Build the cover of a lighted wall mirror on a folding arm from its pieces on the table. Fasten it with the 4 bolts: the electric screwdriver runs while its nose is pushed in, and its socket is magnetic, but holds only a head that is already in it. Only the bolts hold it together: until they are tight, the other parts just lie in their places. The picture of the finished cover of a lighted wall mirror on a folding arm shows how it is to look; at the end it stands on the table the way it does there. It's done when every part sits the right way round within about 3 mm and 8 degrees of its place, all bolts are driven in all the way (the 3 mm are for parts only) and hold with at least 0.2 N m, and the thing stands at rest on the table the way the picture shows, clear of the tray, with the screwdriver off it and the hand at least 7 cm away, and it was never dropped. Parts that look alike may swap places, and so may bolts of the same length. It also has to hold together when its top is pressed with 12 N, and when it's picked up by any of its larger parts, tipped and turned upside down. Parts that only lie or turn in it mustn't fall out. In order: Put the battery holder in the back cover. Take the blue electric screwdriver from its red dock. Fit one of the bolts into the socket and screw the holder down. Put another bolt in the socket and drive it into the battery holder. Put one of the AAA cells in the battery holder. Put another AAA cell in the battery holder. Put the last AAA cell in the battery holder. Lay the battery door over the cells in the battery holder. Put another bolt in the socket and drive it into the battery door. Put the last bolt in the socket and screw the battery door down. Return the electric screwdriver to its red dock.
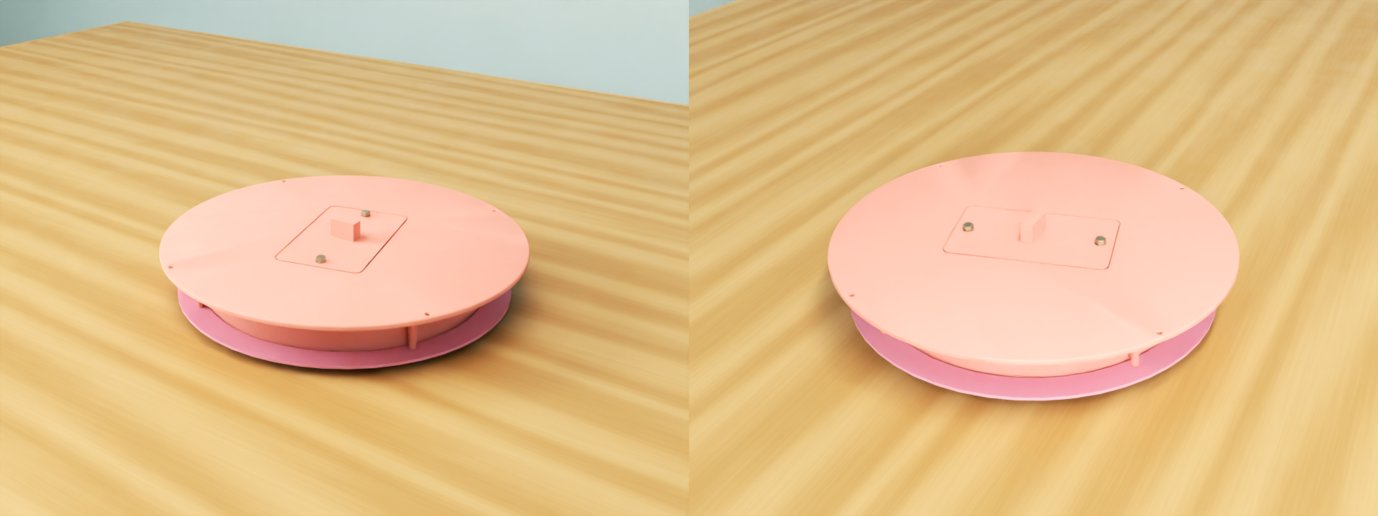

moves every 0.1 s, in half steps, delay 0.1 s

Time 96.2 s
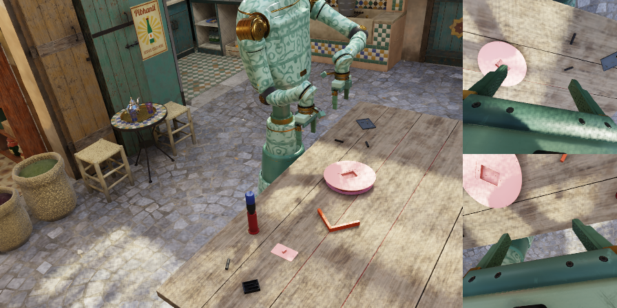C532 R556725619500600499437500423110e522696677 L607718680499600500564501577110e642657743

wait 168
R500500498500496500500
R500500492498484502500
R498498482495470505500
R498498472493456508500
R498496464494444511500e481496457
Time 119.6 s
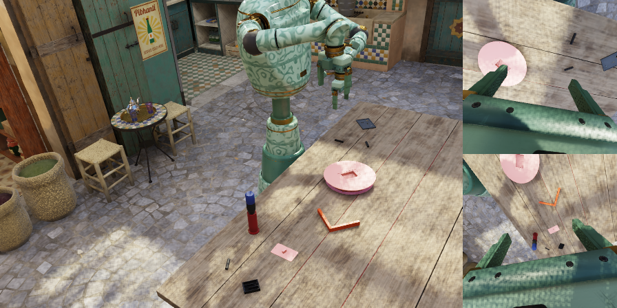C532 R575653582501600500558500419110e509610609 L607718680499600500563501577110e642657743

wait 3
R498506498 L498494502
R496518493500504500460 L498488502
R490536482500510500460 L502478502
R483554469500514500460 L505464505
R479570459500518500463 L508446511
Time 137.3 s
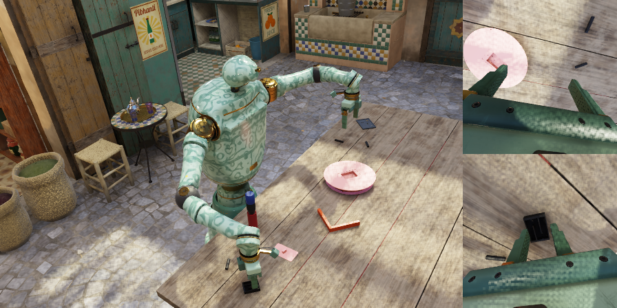C532 R486786483500600501518501402023e434723532 L617740670499600500564501577110e590699736

R489512504500502500500
R491514506
R493514506
R495512503
R496510501500502498500
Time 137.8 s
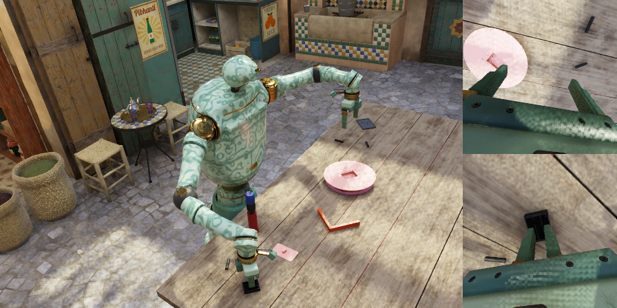C532 R484789485500600501517501401018e431724533 L617740670499600500564501577110e590699736

R498508500
R500504500500500500500
R500502500
hold
hold
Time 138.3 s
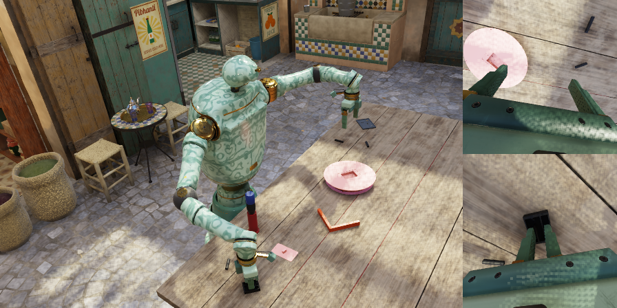C532 R483791484501600501516501401018e431724533 L617740670499600500564501577110e590699736

R500500502
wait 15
R500502502
R500506502
R500506500
R500506500
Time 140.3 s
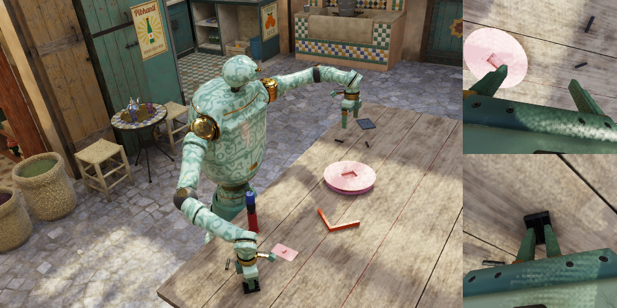C532 R484792485501600501516501401018e431725533 L617740670499600500564501577110e590699736

R500506500
R498506500
hold
R500502500
hold
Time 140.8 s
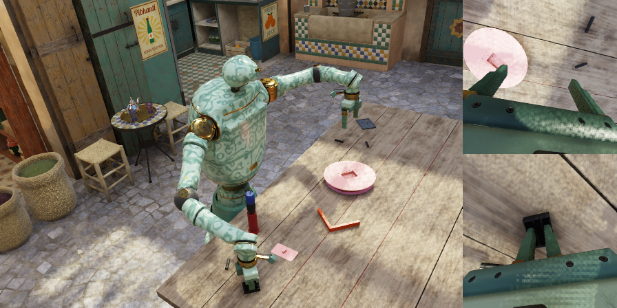C532 R484794485501600501516501401018e432726533 L617740670499600500564501577110e590699736

hold
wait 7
R500500502500500500491
hold
R498500500
hold
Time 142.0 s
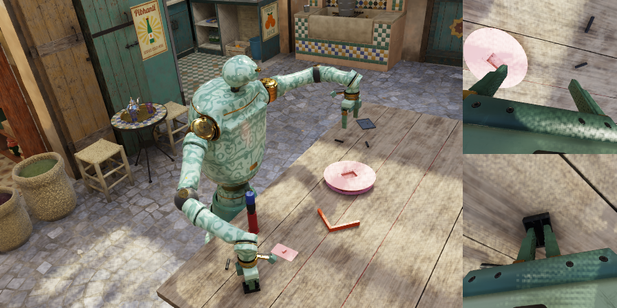C532 R484794485501600501516501401016e432726533 L617740670499600500564501577110e590699736

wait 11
R500500500
hold
hold
hold
hold
hold
hold
R498496500
R500488502
R503470504
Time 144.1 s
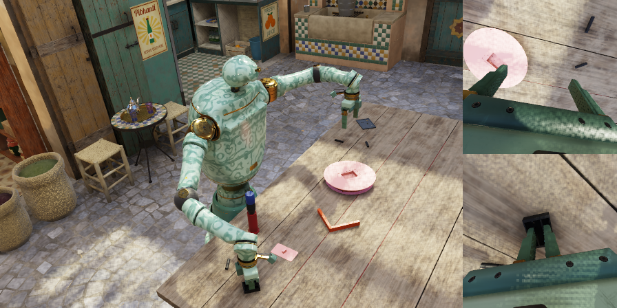C532 R484793485501600501517501401016e432726533 L617740670499600500564501577110e590699736

R506452507
R511436512
R515426515500498500500
R521418522
R527414529
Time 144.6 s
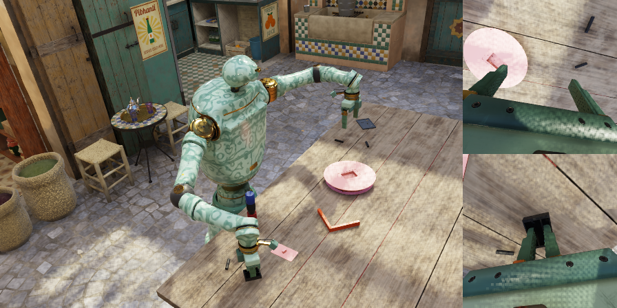C532 R487778488501600500517500401015e429720532 L617740670499600500564501577110e590699736

R532424536
R538440545502498500500
R549462557
R561478565502498500500
R565490566
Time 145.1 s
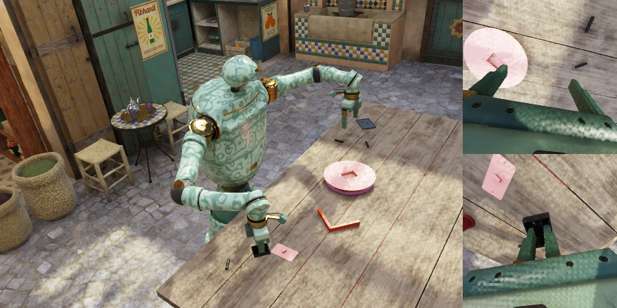C532 R497762500501600500518500402015e431715530 L617740670499600500564501577110e590699736

R563496564500498500500
R561500569
R564500572500498500500
R569498573
R570498571502498500500
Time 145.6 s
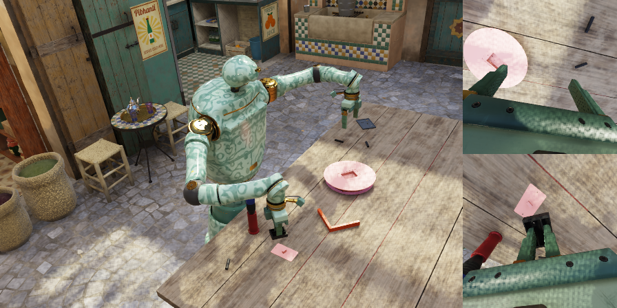C532 R515762518501600500520500402015e443716529 L617740670499600500564501577110e590699736

R568500571
R566500572500498500500
R566500570
R565498568500498498500
R565498568
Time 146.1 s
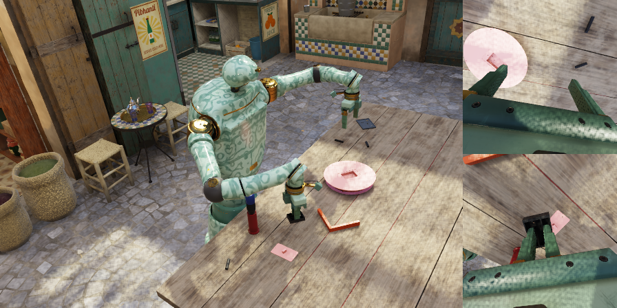C532 R534762538500600500521500402015e461716531 L617740670499600500564501577110e590699736

R566496570500498498500
R565498576
R566498578500498500500e573504536
R567502578
R569504575
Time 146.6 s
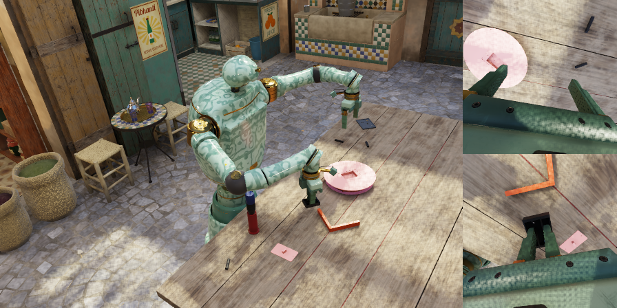C532 R552761558500600500523500403015e481716539 L617740670499600500564501577110e590699736

R566500572500498498500
R564498570
R559498565
R551498557500498498500
R535498540
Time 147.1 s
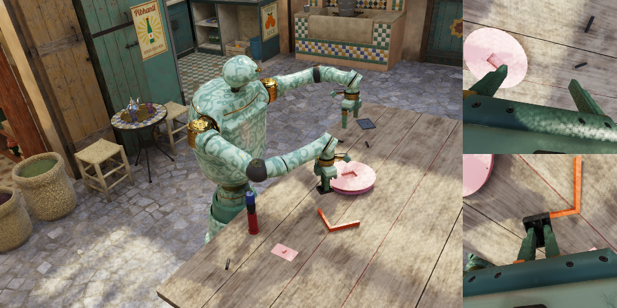C532 R569762577500600500524500403015e500715553 L617740670499600500564501577110e590699736

R519498525
R508498511
hold
hold
hold
hold
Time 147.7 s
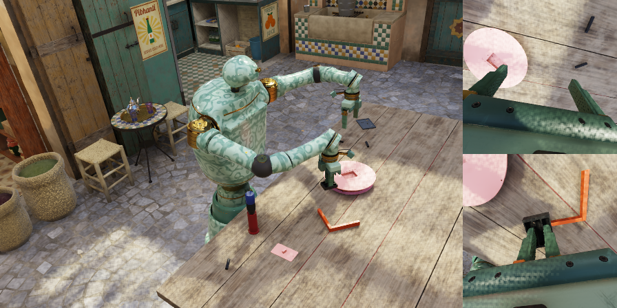C532 R573762581501600500524500403015e505714559 L617740670499600500564501577110e590699736

hold
B500504500
B500512500
B500521500
B501529500
B501537499
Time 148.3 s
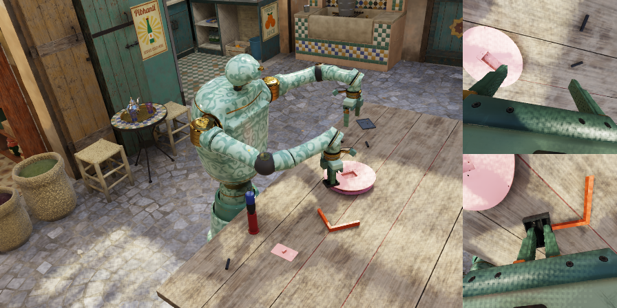C532 R577762586501600500524500403015e508714563 L621739675499600500564501577110e593699740

B501543499
B501548500
B501552500
R500500502 B501554499
B501553499
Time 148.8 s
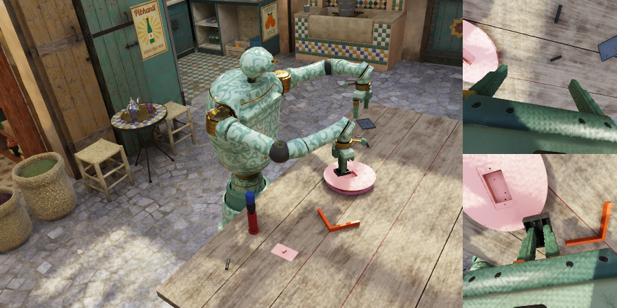C532 R594762605501600500524500403015e524714581 L638740694499600500564501577110e609699757

B501551500
B501548500
B501544500
B501538500
B501530499
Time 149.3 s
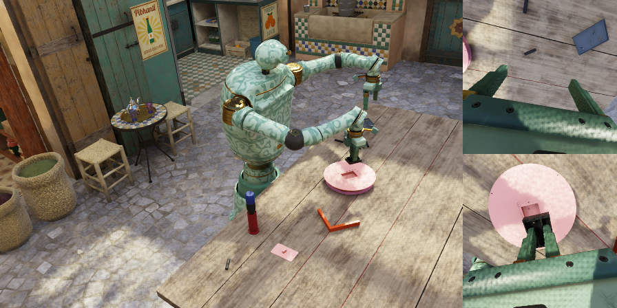C532 R611762625501600500524499403015e541714601 L655740714499600500564501577110e626699778

B500521499
B500511500
hold
hold
hold
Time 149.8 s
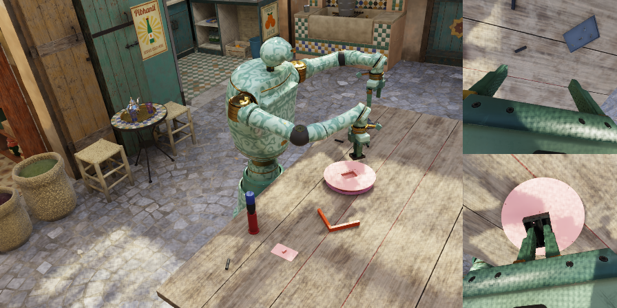C532 R616762630501600500524499403015e547714609 L660740719499600500564501577110e633699785

hold
hold
hold
hold
hold
